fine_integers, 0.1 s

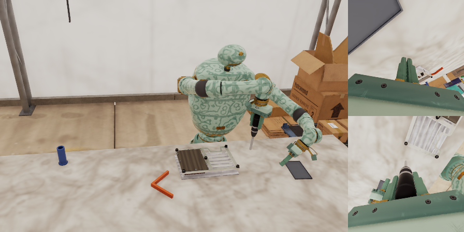R 549 24 282, 0 0 -100, -82 -57 0, 34. L 603 194 66, -1 -59 -81, 63 -63 46, 2. Base. Camera 1696 -625 1013, -86 17 -49, 17 98 4
54909,2438,28167,27811,-14526,20,3415,60348,19371,6648,23911,8404,-2815,180,0,0,0

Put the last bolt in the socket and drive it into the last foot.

54862,2558,27970,27831,-14542,20,0,58976,15153,7622,21061,10361,-4660,6,2,2,0
